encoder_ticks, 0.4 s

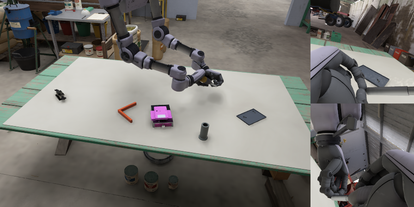R joints 10 -5 75 85 -57 -125, 540 2 166, 66 51 -56, -2 75 66, 24, tips 14 25 124, 22 64 125, 5 64 125, -12 59 122, -31 59 109. L joints 11 -6 65 68 -20 -22, 589 74 101, 41 -73 -55, -91 -35 -21, 0, tips 16 -41 108, 21 -52 109, 5 -44 67, -12 -41 60, -28 -39 54. Torso joints 605. Base. Camera 782 -1186 827, -36 73 -58, 89 45 1
2157,1988,2903,3013,1395,630,24,14,25,124,22,64,125,5,64,125,-12,59,122,-31,59,109,2176,1980,2783,2827,1821,1797,0,16,-41,108,21,-52,109,5,-44,67,-12,-41,60,-28,-39,54,605,0,0,2048

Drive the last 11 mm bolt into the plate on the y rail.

2156,1988,2905,3011,1395,632,9,18,64,108,21,46,119,5,48,118,-12,59,122,-31,59,109,2179,1980,2780,2826,1821,1798,0,17,-43,107,21,-50,108,5,-44,67,-12,-41,60,-28,-39,54,605,0,0,2048
